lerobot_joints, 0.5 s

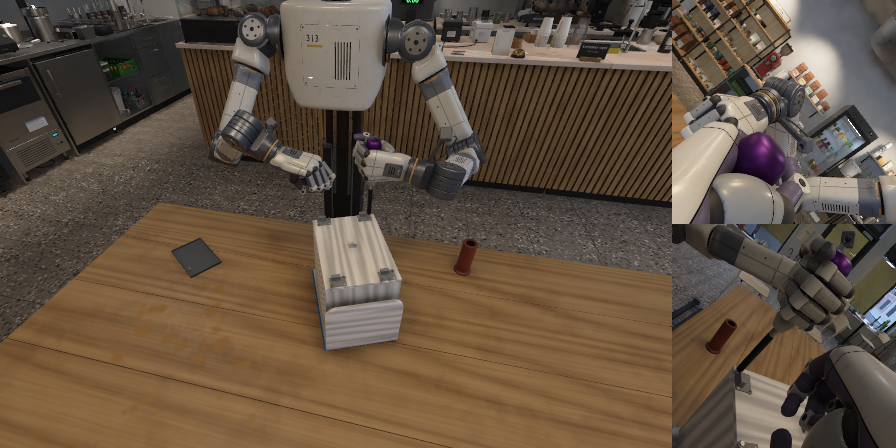R joints 30 15 -32 108 71 -79 -38, 449 41 270, 0 34 -94, 2 94 34, 3, tips 18 34 106, 19 61 108, 6 43 74, -10 40 66, -21 40 59. L joints 9 34 -11 106 131 -79 14, 367 119 376, -72 -69 10, -69 72 -8, 0, tips 36 -66 101, 20 -36 71, 5 -35 70, -9 -32 64, -22 -31 61. Torso joints 798. Base. Camera 1103 223 712, -77 -16 -62, -21 98 0
{"right_j1.pos": 29.6, "right_j2.pos": 15.0, "right_j3.pos": -31.9, "right_j4.pos": 107.7, "right_j5.pos": 70.9, "right_j6.pos": -79.4, "right_j7.pos": -38.4, "right_grip.pos": 4, "right_thumb_x.pos": 17.9, "right_thumb_y.pos": 33.6, "right_thumb_z.pos": 105.9, "right_index_x.pos": 18.5, "right_index_y.pos": 60.5, "right_index_z.pos": 107.7, "right_middle_x.pos": 6.2, "right_middle_y.pos": 43.5, "right_middle_z.pos": 74.4, "right_ring_x.pos": -10.1, "right_ring_y.pos": 40.0, "right_ring_z.pos": 65.9, "right_little_x.pos": -21.1, "right_little_y.pos": 39.5, "right_little_z.pos": 59.2, "left_j1.pos": 9.1, "left_j2.pos": 33.9, "left_j3.pos": -10.7, "left_j4.pos": 105.7, "left_j5.pos": 131.2, "left_j6.pos": -79.3, "left_j7.pos": 14.4, "left_grip.pos": 0, "left_thumb_x.pos": 36.0, "left_thumb_y.pos": -65.5, "left_thumb_z.pos": 101.3, "left_index_x.pos": 19.7, "left_index_y.pos": -35.5, "left_index_z.pos": 71.0, "left_middle_x.pos": 5.4, "left_middle_y.pos": -34.6, "left_middle_z.pos": 70.0, "left_ring_x.pos": -9.2, "left_ring_y.pos": -32.1, "left_ring_z.pos": 63.5, "left_little_x.pos": -21.7, "left_little_y.pos": -30.9, "left_little_z.pos": 60.7, "t1.pos": 798.4, "forward.pos": 0.0, "left.pos": 0.0, "turn_left.pos": 0.0}

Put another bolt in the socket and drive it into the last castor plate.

{"right_j1.pos": 29.6, "right_j2.pos": 14.9, "right_j3.pos": -31.9, "right_j4.pos": 107.6, "right_j5.pos": 70.9, "right_j6.pos": -79.4, "right_j7.pos": -38.5, "right_grip.pos": 3, "right_thumb_x.pos": 18.0, "right_thumb_y.pos": 33.6, "right_thumb_z.pos": 105.9, "right_index_x.pos": 18.5, "right_index_y.pos": 60.4, "right_index_z.pos": 107.7, "right_middle_x.pos": 6.1, "right_middle_y.pos": 43.6, "right_middle_z.pos": 74.5, "right_ring_x.pos": -10.1, "right_ring_y.pos": 39.9, "right_ring_z.pos": 65.9, "right_little_x.pos": -20.9, "right_little_y.pos": 39.5, "right_little_z.pos": 59.2, "left_j1.pos": 9.0, "left_j2.pos": 33.7, "left_j3.pos": -10.9, "left_j4.pos": 105.1, "left_j5.pos": 130.8, "left_j6.pos": -79.7, "left_j7.pos": 13.7, "left_grip.pos": 0, "left_thumb_x.pos": 33.4, "left_thumb_y.pos": -70.4, "left_thumb_z.pos": 98.4, "left_index_x.pos": 21.5, "left_index_y.pos": -42.3, "left_index_z.pos": 53.3, "left_middle_x.pos": 6.7, "left_middle_y.pos": -44.6, "left_middle_z.pos": 56.1, "left_ring_x.pos": -10.6, "left_ring_y.pos": -42.0, "left_ring_z.pos": 56.4, "left_little_x.pos": -21.7, "left_little_y.pos": -39.9, "left_little_z.pos": 48.7, "t1.pos": 798.3, "forward.pos": 0.0, "left.pos": 0.0, "turn_left.pos": 0.0}
